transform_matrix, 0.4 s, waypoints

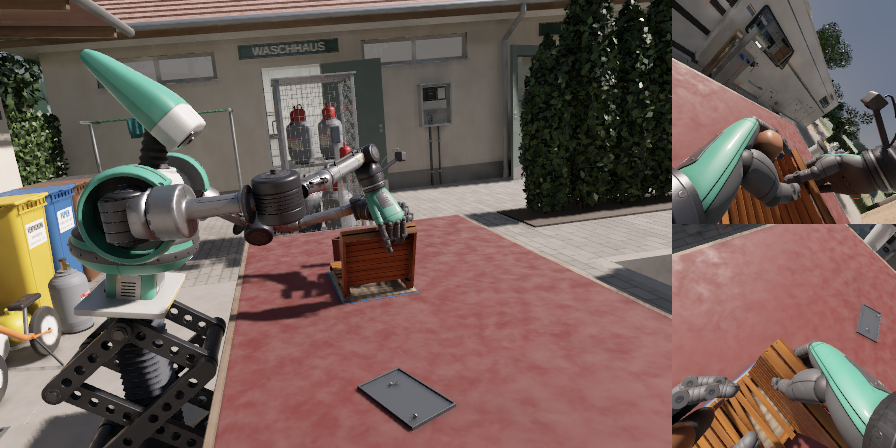R 636 -11 167, 4 47 -88, 36 -83 -43, 0, tips 24 48 124, 19 70 123, 4 55 127, -11 52 119, -28 102 103. L 665 50 206, -22 -97 -3, -98 22 1, 41, tips 12 -7 123, 21 -63 126, 4 -63 125, -13 -63 121, -28 -64 109. Base. Camera 358 -1144 481, 12 97 -22, 99 -14 -9
right matrix: 0.933 0.358 0.043 0.636 0.296 -0.829 0.475 -0.011 0.205 -0.430 -0.879 0.167; gripper: 0.000; thumb: 0.024 0.048 0.124; index: 0.019 0.070 0.123; middle: 0.004 0.055 0.127; ring: -0.011 0.052 0.119; little: -0.028 0.102 0.103
left matrix: 0.007 -0.975 -0.221 0.665 -0.036 0.221 -0.975 0.050 0.999 0.015 -0.033 0.206; gripper: 0.041; thumb: 0.012 -0.007 0.123; index: 0.021 -0.063 0.126; middle: 0.004 -0.063 0.125; ring: -0.013 -0.063 0.121; little: -0.028 -0.064 0.109
base: 0.000 0.000 0.000

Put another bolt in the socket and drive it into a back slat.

right matrix: 0.926 0.374 0.047 0.635 0.313 -0.834 0.455 -0.004 0.210 -0.407 -0.889 0.166; thumb: 0.022 0.087 0.097; index: 0.020 0.055 0.120; middle: 0.006 0.033 0.117; little: -0.028 0.103 0.103
left matrix: 0.003 -0.973 -0.231 0.662 0.005 0.231 -0.973 0.042 1.000 0.002 0.006 0.206; gripper: 0.025; thumb: 0.015 -0.032 0.124; index: 0.021 -0.062 0.125; little: -0.028 -0.065 0.109
